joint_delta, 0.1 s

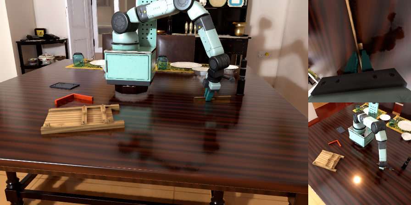R joints -69 68 -6 83 33 53 113, 134 433 20, -44 -13 -89, 86 25 -45, 16. Camera 1436 313 429, -94 -12 -33, -13 99 1

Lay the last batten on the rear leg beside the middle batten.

R500500500500500500500484
